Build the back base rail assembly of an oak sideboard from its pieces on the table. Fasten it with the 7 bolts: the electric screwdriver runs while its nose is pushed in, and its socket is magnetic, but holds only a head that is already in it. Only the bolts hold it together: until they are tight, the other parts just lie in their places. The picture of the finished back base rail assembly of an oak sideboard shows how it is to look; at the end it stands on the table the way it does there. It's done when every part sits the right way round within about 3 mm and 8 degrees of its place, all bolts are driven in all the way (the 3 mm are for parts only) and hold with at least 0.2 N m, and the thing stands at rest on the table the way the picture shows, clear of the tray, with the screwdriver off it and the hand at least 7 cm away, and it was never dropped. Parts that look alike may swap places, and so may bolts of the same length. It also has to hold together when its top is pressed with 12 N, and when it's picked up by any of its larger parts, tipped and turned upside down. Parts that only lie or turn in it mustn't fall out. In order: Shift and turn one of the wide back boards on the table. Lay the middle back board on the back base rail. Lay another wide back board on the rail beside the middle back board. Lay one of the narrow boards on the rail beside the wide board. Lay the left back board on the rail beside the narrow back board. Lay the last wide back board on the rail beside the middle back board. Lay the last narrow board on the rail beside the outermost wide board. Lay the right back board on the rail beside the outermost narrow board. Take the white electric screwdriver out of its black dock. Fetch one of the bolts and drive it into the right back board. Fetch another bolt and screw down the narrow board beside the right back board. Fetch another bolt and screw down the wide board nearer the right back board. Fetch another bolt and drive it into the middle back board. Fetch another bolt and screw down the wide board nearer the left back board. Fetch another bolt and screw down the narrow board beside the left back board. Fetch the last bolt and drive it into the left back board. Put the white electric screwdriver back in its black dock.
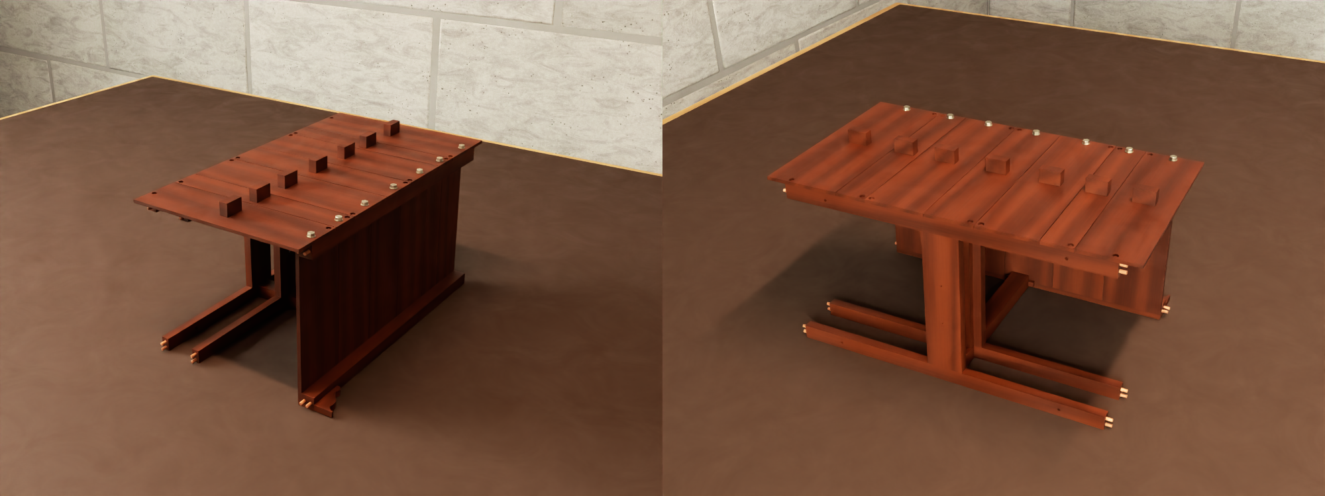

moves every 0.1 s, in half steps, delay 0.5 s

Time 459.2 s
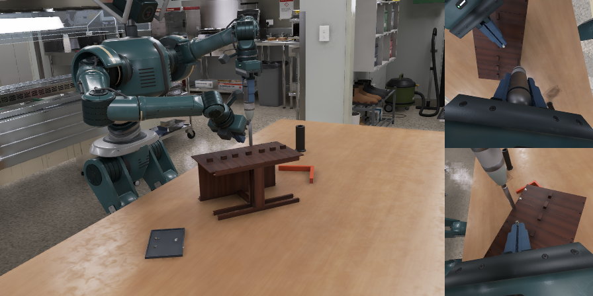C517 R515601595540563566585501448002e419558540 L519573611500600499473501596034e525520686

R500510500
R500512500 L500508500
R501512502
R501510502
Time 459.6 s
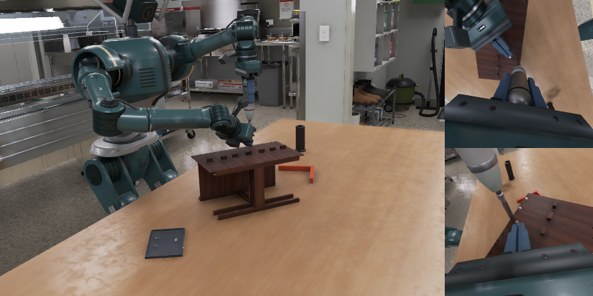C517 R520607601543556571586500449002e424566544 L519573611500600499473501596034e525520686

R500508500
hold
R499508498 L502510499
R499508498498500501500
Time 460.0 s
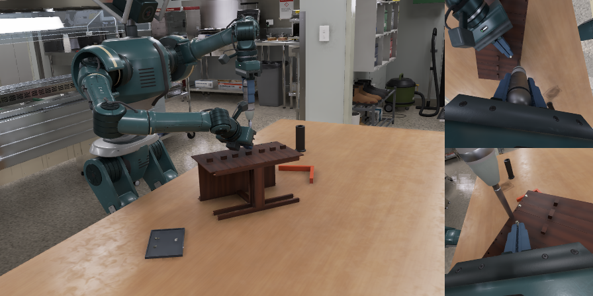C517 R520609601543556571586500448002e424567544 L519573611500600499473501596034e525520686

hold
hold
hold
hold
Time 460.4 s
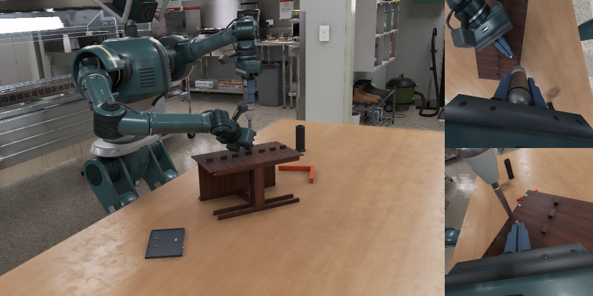C517 R520610601543555571586500448002e424568544 L519573611500600499473501596034e525520686

hold
hold
hold
hold
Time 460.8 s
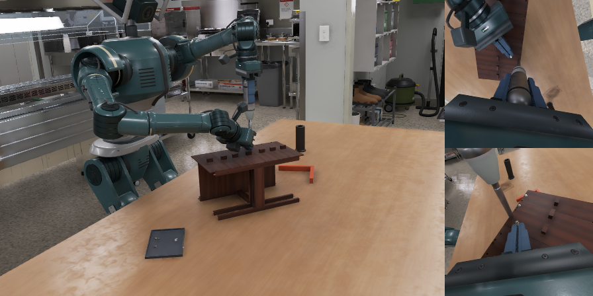C517 R520610601543555571586499448002e424568544 L520574611500600499473501596034e525520686

hold
hold
hold
hold
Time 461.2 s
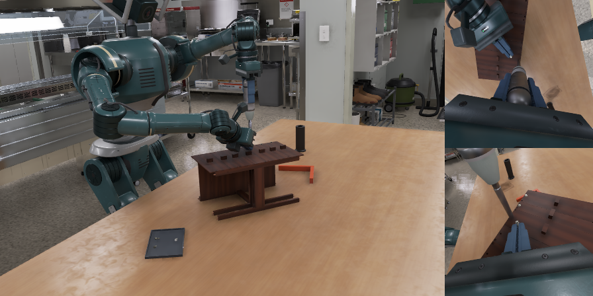C517 R520610601543555571586499448002e424568544 L520574611500600499473501596034e525520686

hold
hold
hold
hold
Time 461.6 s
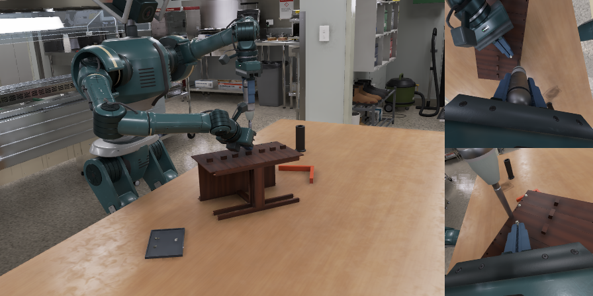C517 R520610601543555571586499448002e424568544 L520574611500600499472501596034e525520686

hold
hold
hold
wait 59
L501504502
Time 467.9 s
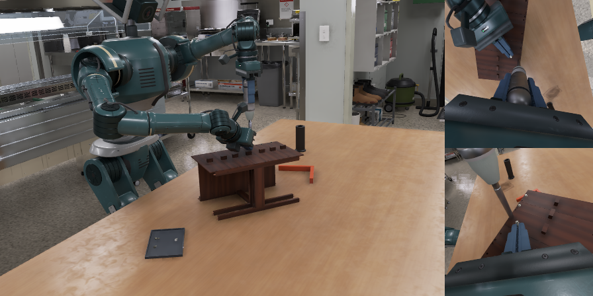C517 R520610601543555571586499448002e424568544 L520574611500600499473501596034e525520686

L501502502
L501500502
L500498500
L502496499
L502490499
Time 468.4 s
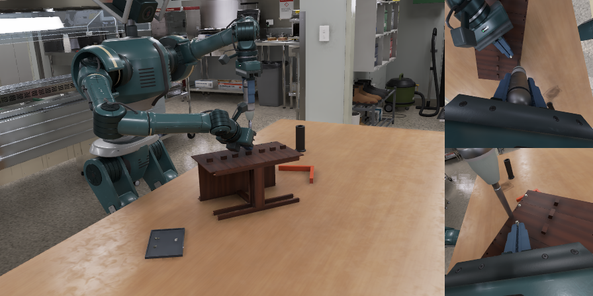C517 R520610601543555571586499448002e424568544 L520574611500600499473501596034e525520686

L501480502
R499504498 L499474503
R499494498 L497474499
R499482498 L499464498
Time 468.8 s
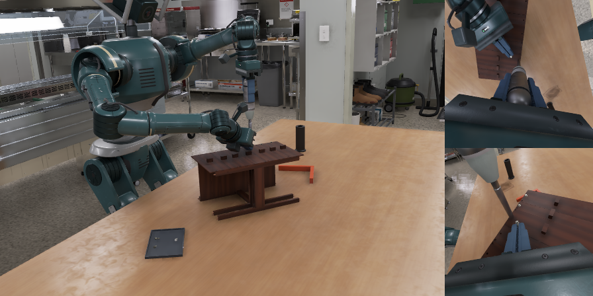C517 R520610601543555571586499449002e424568544 L520573611500600499473501596034e525520686

R499466498 L502442499497500502500
R499464498 L508430504487500506500
R499472498 L522440515477500513500
R500482500 L537462523470500520500
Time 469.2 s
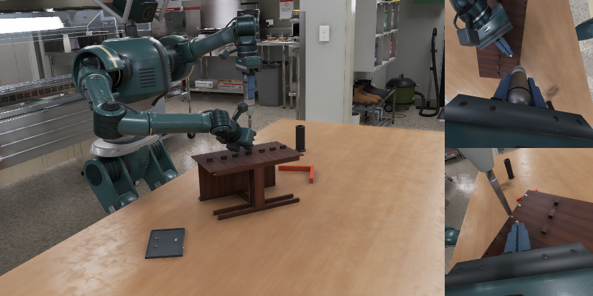C517 R520610601543556571586500448002e424568544 L520569612500600499473501596034e524519686

L544498531465500523500
L539520527465500523500
L523524516477500515500e520538556
L507520503488500508500
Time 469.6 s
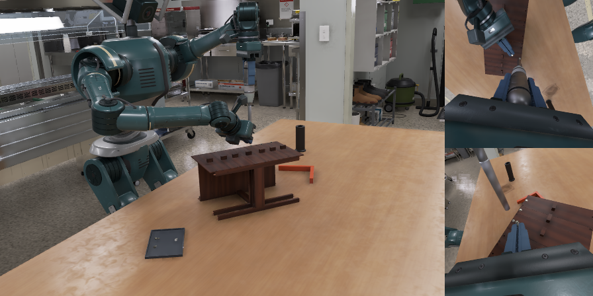C517 R520603600543556571586499448002e423565543 L521557612496600493473506596034e523515688

L497516495
L498512497
L499506498
hold
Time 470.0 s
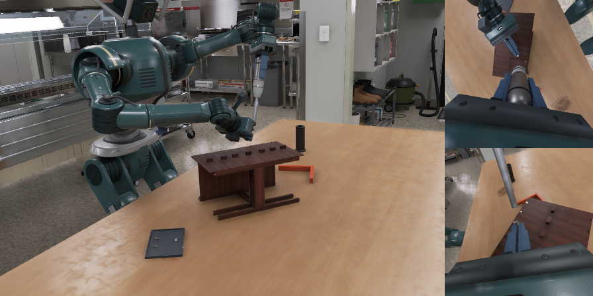C517 R520602600543556571586500448002e423564543 L528557617482594471470523593034e530523705

hold
L500496500498500501500
hold
hold
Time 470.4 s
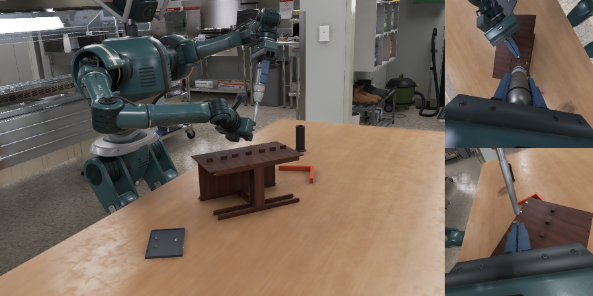C517 R520602600543556571586500448002e423564543 L529561617479592466470527591034e531526708

hold
hold
hold
hold
hold
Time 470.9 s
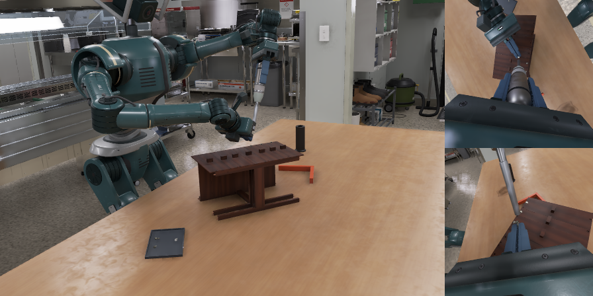C517 R520602600543556571586500448002e423564543 L529561617479591466470527591034e531526708

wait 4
L496498498
L491498494
L489498491
L489500491
R500498500 L492504491
L494506494
L496506498
L497504499
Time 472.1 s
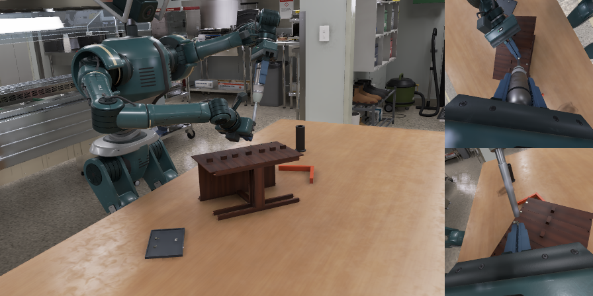C517 R520602600543556571586500448002e423564543 L528561616479591466470527591034e531526708

L497504499504482507500
L500502500513446520500
L500502500520418530500e496480501
L499502498521408536500
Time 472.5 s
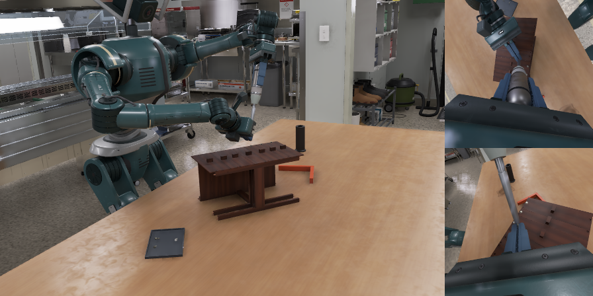C517 R520602600543556571586500448002e423564543 L526562614479591465470527591034e531526706

L497502499521406536500
L497502499521404536500
L498502501521404536500e492480503
L500504500521406536500
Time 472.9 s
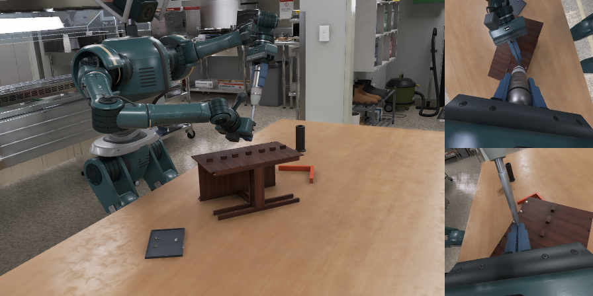C517 R520602600543557571586500449001e423563543 L526562614479592466445518581034e531526706

L500502500519424528500
L499502498510460515500
hold
hold
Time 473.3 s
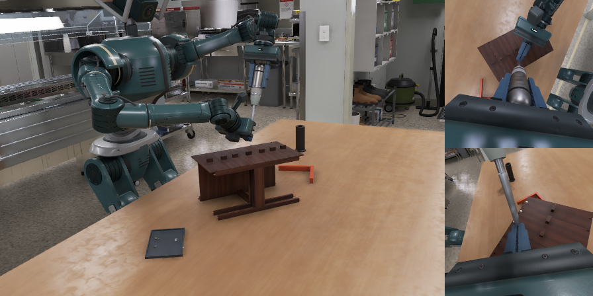C517 R520602600543557571586500449002e423563543 L526562613479591465406492534034e530522707

hold
hold
hold
hold
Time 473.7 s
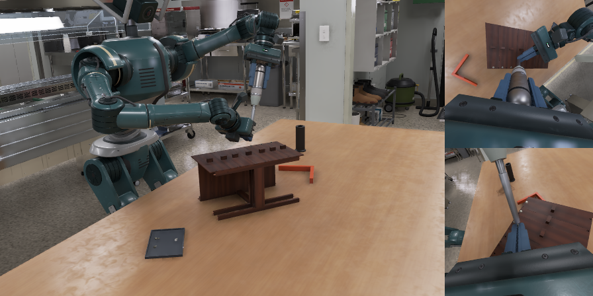C517 R520602600543557571586500449001e423564543 L527562613479591465406472481034e529519707

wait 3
L500500500
L499498503497512495500
L500498500488548482500
L499502498483580471500
L501502497480592466500e506516494
L499502498477594465500
L500502500477594465500
L499502498479594464500
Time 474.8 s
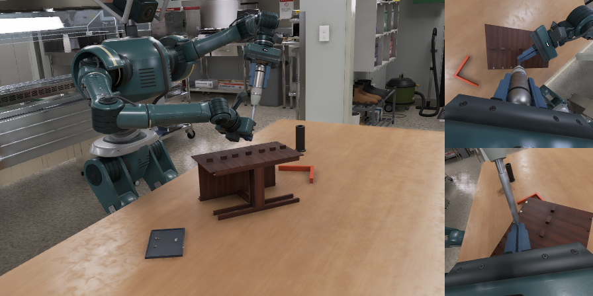C517 R520602600543556571586500448002e423564543 L527562613480591465404474489034e529519707

L499502498479594464500
L497502499480582470500e503512498
L499502498489548483500
hold
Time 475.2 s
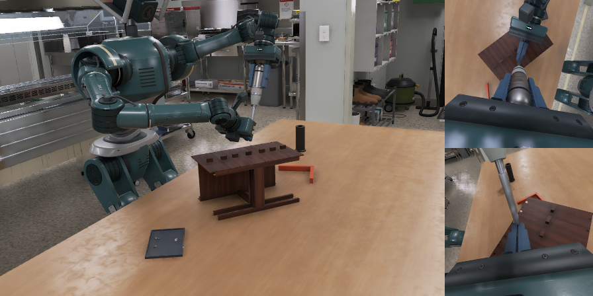C517 R520602600543557570586500448002e423564543 L526562614479591465416502555034e530522707

hold
hold
hold
hold
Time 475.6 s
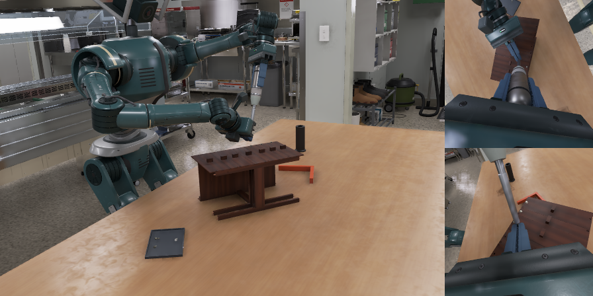C517 R520602600543557570586500448002e423564543 L526563614479592466463525589034e531526706

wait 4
L500500500
L501500502499492503500
L501500502507460514500
L501502502518426527500
L500502500522410533500
L502502499522406533500e495480503
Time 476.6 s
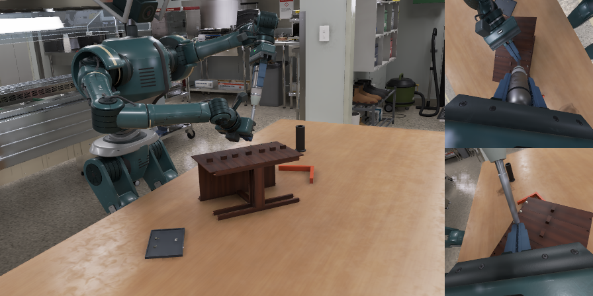C517 R520602600543557571586500448002e423564543 L526563614479592466470527592034e531526706

L500502500522404533500
L500502500522404533500
L500502500520406534500
L501500502519412533500e492480503
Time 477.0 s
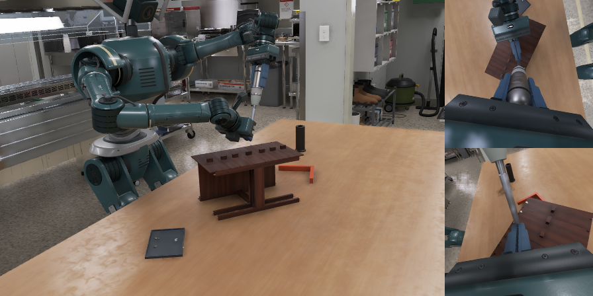C517 R520602600543556571586500449002e423564543 L527563614479592466436513576034e531525706

L500500500512446518500
L500498500504480507500
hold
hold
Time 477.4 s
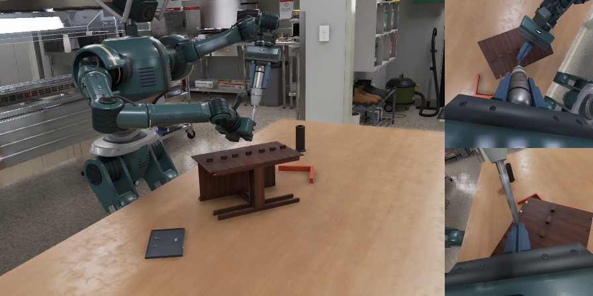C517 R520602600543557571586500448002e423563543 L527563613479591465403483515034e530522707

hold
hold
hold
hold
